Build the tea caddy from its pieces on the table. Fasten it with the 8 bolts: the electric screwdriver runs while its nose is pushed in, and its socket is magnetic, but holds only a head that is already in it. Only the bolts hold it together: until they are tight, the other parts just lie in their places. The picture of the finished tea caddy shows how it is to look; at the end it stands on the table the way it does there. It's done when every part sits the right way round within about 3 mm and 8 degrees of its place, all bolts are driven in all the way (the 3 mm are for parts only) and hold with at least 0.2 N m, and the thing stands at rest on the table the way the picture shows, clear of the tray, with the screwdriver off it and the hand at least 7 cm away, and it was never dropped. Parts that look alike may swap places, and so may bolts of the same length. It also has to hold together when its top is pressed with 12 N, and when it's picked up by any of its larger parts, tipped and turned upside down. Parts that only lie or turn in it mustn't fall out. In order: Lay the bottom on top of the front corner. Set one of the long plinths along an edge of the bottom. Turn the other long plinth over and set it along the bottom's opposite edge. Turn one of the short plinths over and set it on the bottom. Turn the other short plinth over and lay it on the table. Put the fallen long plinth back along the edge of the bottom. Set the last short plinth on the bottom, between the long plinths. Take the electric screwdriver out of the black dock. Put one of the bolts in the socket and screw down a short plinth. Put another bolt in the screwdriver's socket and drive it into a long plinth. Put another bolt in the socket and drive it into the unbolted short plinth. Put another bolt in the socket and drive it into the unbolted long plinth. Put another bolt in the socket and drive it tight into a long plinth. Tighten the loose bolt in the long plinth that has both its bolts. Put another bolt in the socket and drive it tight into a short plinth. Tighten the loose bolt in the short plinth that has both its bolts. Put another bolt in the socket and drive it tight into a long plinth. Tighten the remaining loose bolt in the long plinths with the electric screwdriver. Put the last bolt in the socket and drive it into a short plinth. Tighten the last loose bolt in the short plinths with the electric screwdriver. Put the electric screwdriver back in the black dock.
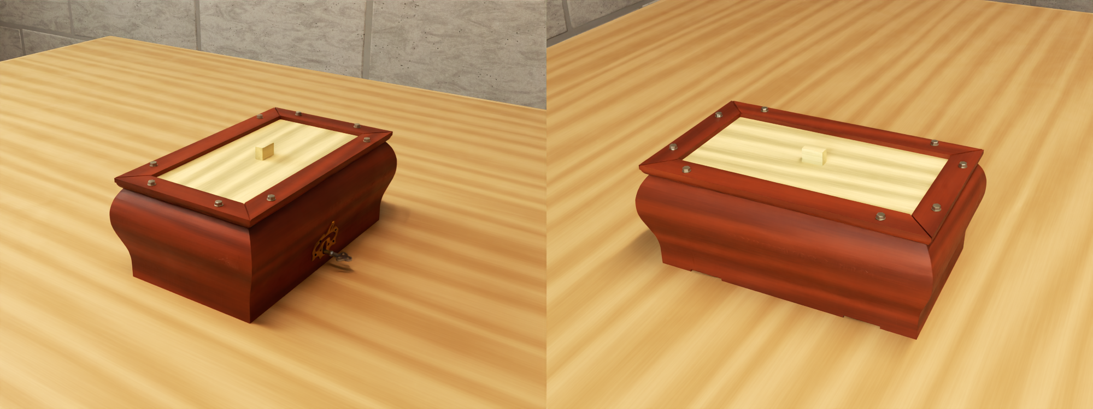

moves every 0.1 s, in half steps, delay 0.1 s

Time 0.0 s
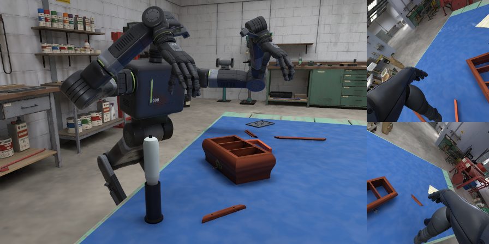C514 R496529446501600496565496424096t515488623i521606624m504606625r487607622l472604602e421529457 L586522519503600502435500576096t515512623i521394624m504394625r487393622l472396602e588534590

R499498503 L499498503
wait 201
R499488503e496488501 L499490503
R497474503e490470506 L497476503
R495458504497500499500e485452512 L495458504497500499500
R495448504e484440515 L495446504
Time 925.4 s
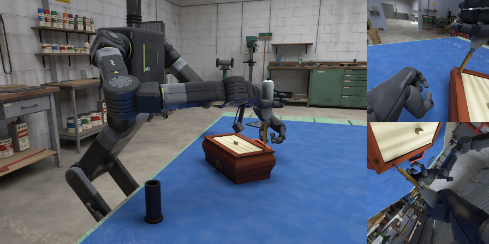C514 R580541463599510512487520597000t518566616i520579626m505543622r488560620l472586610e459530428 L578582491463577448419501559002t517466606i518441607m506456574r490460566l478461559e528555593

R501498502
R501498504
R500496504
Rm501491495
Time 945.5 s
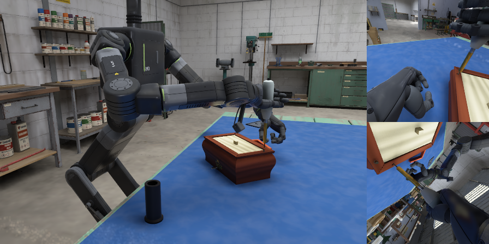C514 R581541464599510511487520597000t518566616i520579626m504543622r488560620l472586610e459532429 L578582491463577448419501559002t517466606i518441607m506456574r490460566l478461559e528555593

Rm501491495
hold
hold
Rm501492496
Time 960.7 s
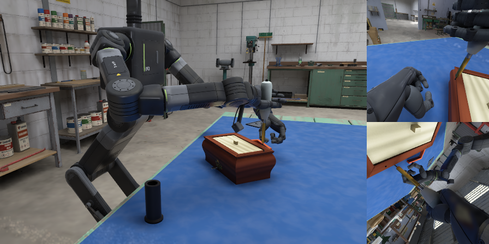C514 R581542470599509512487520597000t518566616i520579626m505543622r488560620l472586610e460532430 L578582491463577448419501559002t517466606i518441607m506456574r490460566l478461559e528555593

hold
hold
hold
Rm501491495
hold
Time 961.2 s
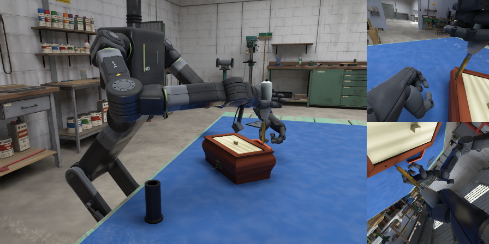C514 R581542470599509511487520597000t518566616i520579626m504543622r488560620l472586610e460532430 L578582491463577448419501559002t517466606i518441607m506456574r490460566l478461559e528555593

hold
Rm501492496
hold
hold
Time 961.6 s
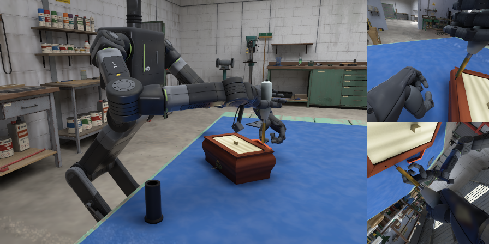C514 R581542470599509511487520597000t518566616i520579626m504543622r488560620l472586610e460532430 L578582491463577448419501559002t517466606i518441607m506456574r490460566l478461559e528555593

hold
hold
hold
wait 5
Rm501491496
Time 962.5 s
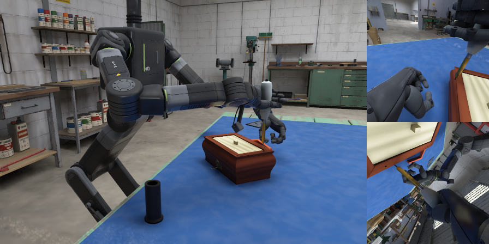C514 R581542470599509512487520597000t518566616i520579626m504543622r488560620l472586610e460532430 L578582491463577448419501559002t517466606i518441607m506456574r490460566l478461559e528555593

hold
hold
Rm501491495
Rt501521485
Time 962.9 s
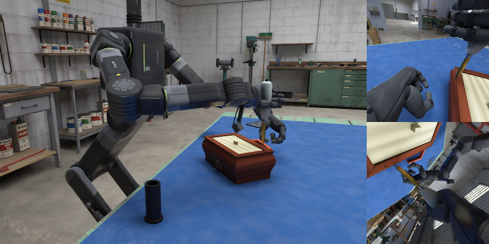C514 R581542470599509511487520597000t518566616i521579626m505544623r488560620l472586610e460532430 L578582491463577448419501559002t517466606i518441607m506456574r490460566l478461559e528555593

hold
Rm501491495
Rl499500500
hold
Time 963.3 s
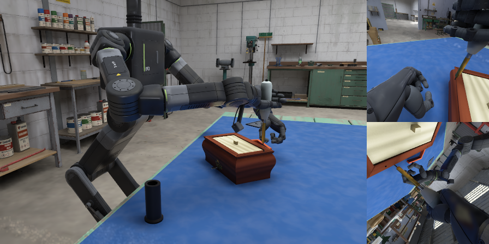C514 R581542470599509512487520597000t518567615i520579626m504543622r488560620l472586610e460532430 L578582491463577448419501559002t517466606i518441607m506456574r490460566l478461559e528555593

hold
Rl501500500
hold
hold
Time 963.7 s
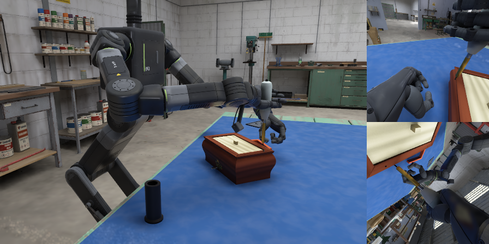C514 R581542470599509511487520597000t518567615i521579626m505543622r488559620l472586610e460532430 L578582491463577448419501559002t517466606i518441607m506456574r490460566l478461559e528555593

hold
hold
hold
hold
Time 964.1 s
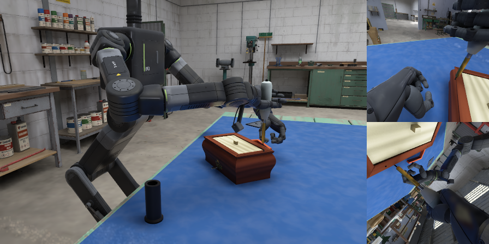C514 R581542470599509511487520597000t518567615i520579626m505543622r488559620l472586610e460532430 L578582491463577448419501559002t517466606i518441607m506456574r490460566l478461559e528555593

hold
Rt501520486
hold
hold
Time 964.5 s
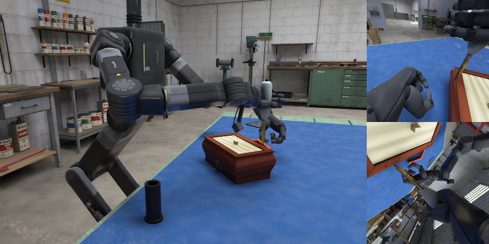C514 R581542470599509511487520597000t518567615i520579626m505543622r488559620l472586610e460532430 L578582491463577448419501559002t517466606i518441607m506456574r490460566l478461559e528555593

Rl500501500
hold
hold
hold
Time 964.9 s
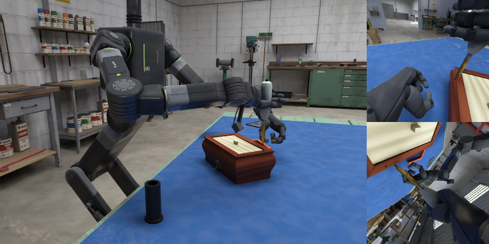C514 R581542470599509512487520597000t518567615i520579626m505543622r488559620l472587610e460532430 L578582491463577448419501559002t517466606i518441607m506456574r490460566l478461559e528555593

hold
hold
hold
hold
hold
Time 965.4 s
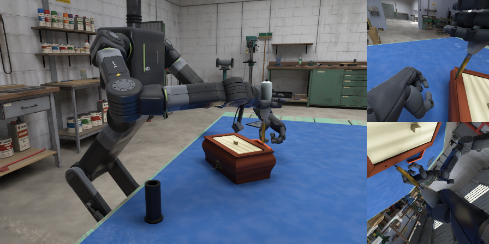C514 R581542470599509511487520597000t518567615i520579626m505543622r488559620l472588609e460532430 L578582491463577448419501559002t517466606i518441607m506456574r490460566l478461559e528555593

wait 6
Rl501500500
hold
hold
hold
hold
hold
Rl500501500
hold
hold
hold
Rl500501500
hold
hold
Rt501519487l501500500
hold
hold
R500496504
R502494506
R504492505
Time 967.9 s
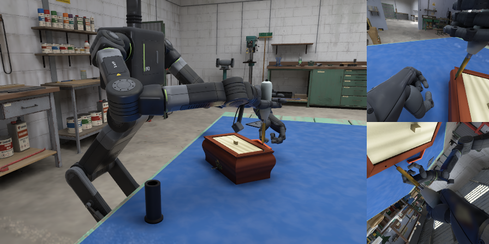C514 R581542470599509512487520597000t518566615i520579626m505543622r488559620l472589609e460532430 L578582491463577448419501559002t517466606i518441607m506456574r490460566l478461559e528555593

R503488503
R501484504
R500482504
R497484503
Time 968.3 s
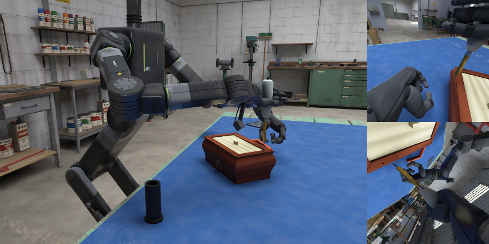C514 R582540470599509512487520597000t518566615i520579626m505543622r488559620l472589609e461531430 L578582491463577448419501559002t517466606i518441607m506456574r490460566l478461559e528555593

R497488503
hold
R499494503
hold
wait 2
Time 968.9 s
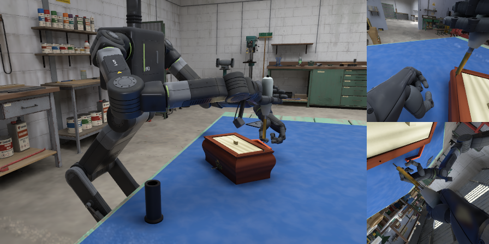C514 R582539470599509512487520597000t518566615i521579626m505543622r488559620l472589609e461530429 L578582491463577448419501559002t517466606i518441607m506456574r490460566l478461559e528555593

hold
Ri501495500
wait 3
Ri500496500
hold
hold
Rm501491495
R498492501
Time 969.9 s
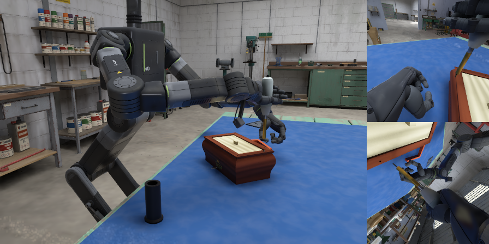C514 R582539470599509511487520597000t518566615i521579626m505543622r488559620l472590609e461530429 L578582491463577448419501559002t517466606i518441607m506456574r490460566l478461559e528555593

R497488499
R496486491
R494486485i500495500
R494492479
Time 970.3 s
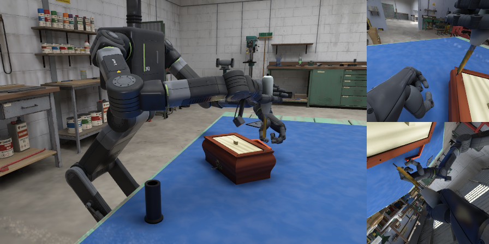C514 R581537468599509511487520597000t518566615i521579626m504543622r488559620l472589609e460530428 L578582491463577448419501559002t517466606i518441607m506456574r490460566l478461559e528555593

R495498481
R495504487499500503500
R496504495
hold
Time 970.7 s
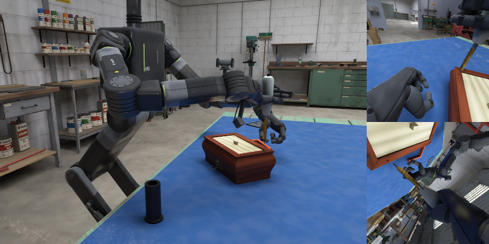C514 R581538465599510512487521597000t518566615i521579626m504543622r488559620l472589609e459530428 L578582491463577448419501559002t517466606i518441607m506456574r490460566l478461559e528555593

hold
hold
hold
hold
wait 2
